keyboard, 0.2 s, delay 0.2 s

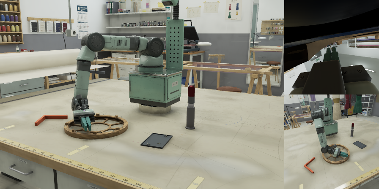R -244 413 1199, 34 24 -91, 94 0 35, 6. Camera 465, 0 22 98, 100 0 0

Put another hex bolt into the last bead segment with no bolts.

> f2 s1 x6
